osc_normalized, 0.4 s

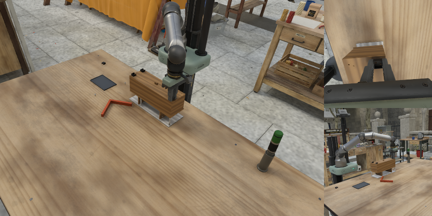R 553 438 935, 0 0 -100, 100 1 0, 20. Base. Camera 1247 1006 1620, -57 -51 -65, -70 71 6

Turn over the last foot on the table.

[0.000, 0.000, 0.005, 0.000, 0.000, 0.000, 0.44, 0.000, 0.000, 0.000]
